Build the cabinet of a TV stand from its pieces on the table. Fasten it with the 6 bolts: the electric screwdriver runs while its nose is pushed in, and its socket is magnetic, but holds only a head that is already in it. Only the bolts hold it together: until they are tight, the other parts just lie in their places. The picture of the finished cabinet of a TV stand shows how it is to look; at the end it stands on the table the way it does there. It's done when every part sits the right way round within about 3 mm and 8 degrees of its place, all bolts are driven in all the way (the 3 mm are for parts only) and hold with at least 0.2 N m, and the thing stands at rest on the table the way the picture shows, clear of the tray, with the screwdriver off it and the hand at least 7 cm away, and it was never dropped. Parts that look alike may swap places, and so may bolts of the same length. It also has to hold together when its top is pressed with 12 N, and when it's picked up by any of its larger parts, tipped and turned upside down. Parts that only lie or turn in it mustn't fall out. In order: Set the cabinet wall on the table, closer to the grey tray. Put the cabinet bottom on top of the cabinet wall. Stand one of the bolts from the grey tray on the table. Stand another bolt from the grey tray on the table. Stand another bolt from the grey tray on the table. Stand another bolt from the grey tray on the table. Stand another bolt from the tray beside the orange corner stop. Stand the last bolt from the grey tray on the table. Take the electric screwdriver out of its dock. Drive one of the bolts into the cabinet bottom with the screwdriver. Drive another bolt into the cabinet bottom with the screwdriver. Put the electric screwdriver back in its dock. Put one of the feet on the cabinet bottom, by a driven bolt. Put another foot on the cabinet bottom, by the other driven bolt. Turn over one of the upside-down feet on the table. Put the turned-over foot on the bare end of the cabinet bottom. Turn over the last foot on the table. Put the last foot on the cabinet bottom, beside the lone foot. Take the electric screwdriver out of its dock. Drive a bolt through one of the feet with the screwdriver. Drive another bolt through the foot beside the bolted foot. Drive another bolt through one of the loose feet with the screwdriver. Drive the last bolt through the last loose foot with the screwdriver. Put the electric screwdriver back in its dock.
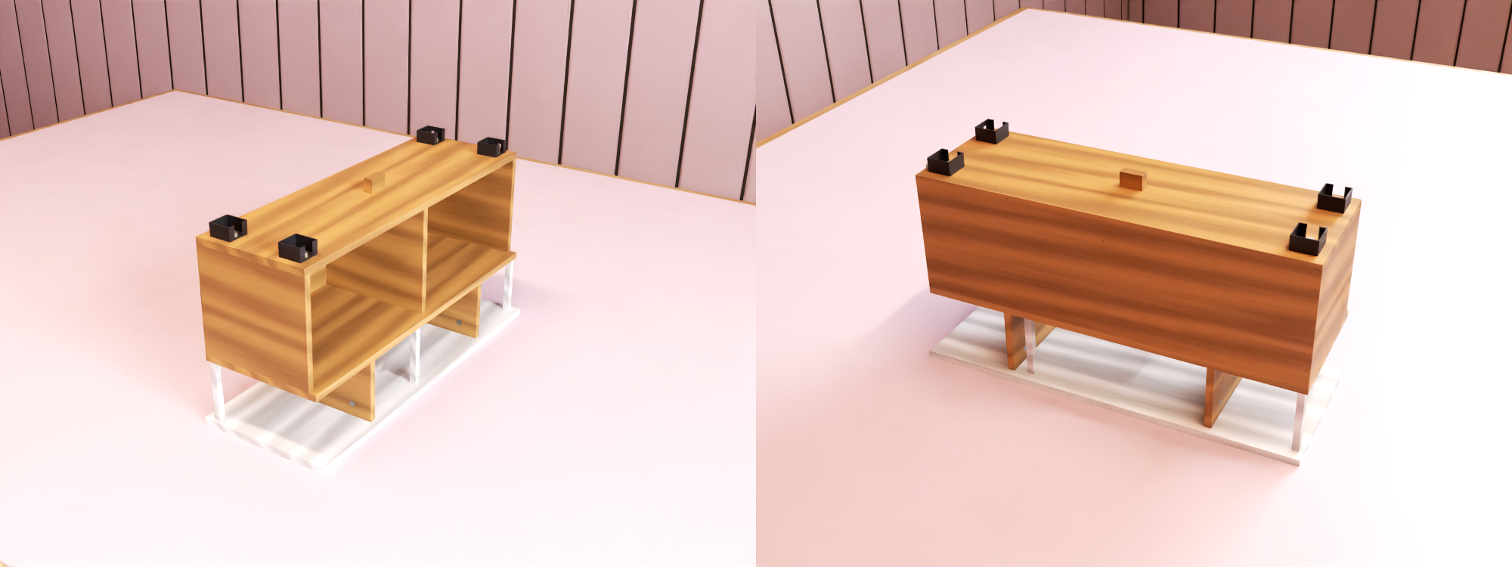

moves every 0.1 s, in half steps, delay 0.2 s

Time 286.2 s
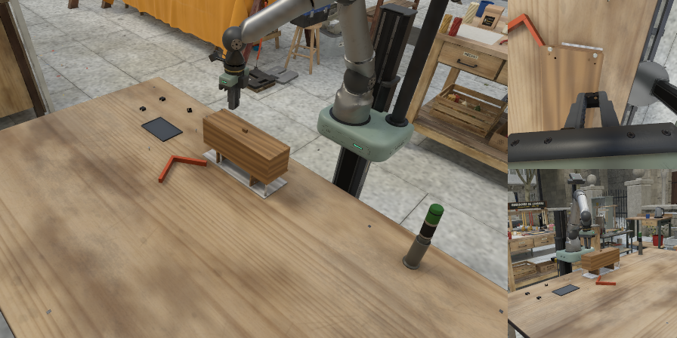C540 R488664528500600501555499584019e570567543

R477504517500516500500
R489502508500508502500
hold
R500500500500500500500
hold
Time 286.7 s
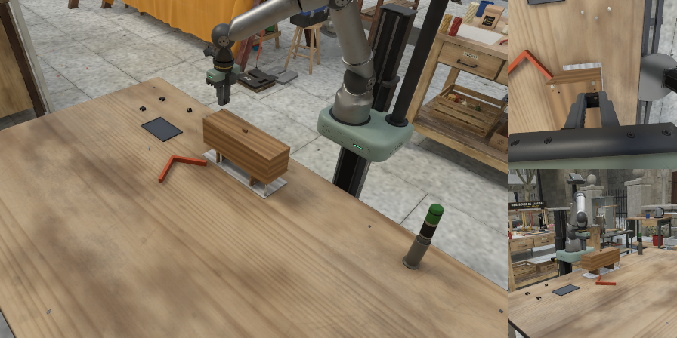C540 R481664533499600501569500572019e564571542

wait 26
R500502500
R500514500
R500538498
R500544498
R500526500
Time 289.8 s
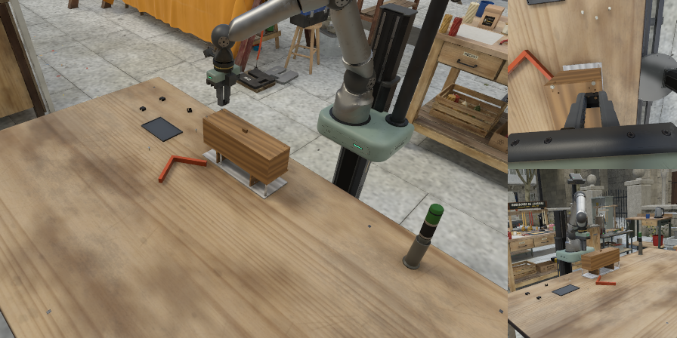C540 R481666533499600501569500572019e563571542

hold
hold
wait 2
R500502500
R500504500
R500504500
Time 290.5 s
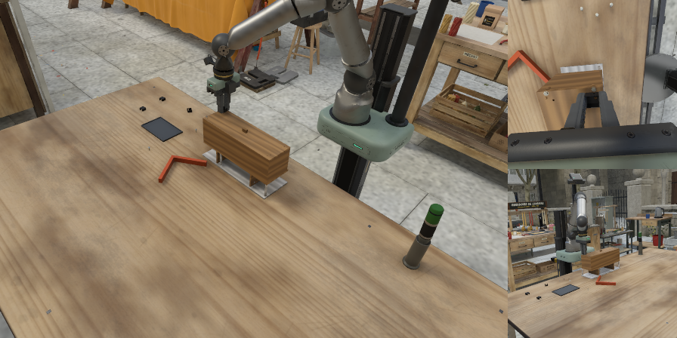C540 R481672533499600501569500572019e561573540

R500502500
hold
hold
R500500500500500500515
R500500500500500500506
R500498500
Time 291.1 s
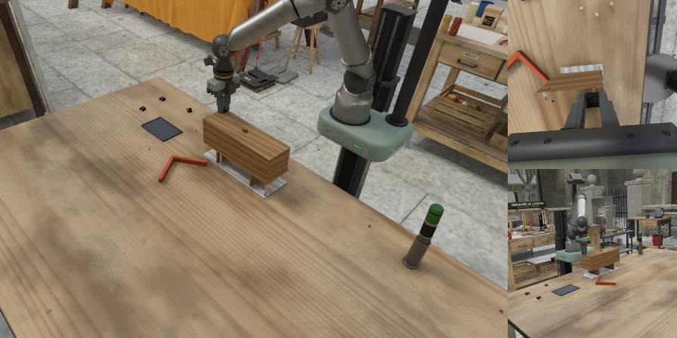C540 R481673533499600501569500572019e561573540

hold
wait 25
R500498500
R500496500
R500492500
R500486500
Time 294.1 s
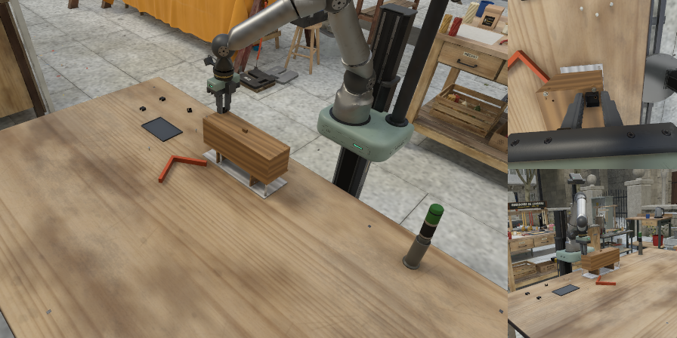C540 R481672533499600501569500572025e561573540

R497480506500502500500
R490476515500504500504
R481484530500506500500
R471494542500508500500
R463510555500512500500
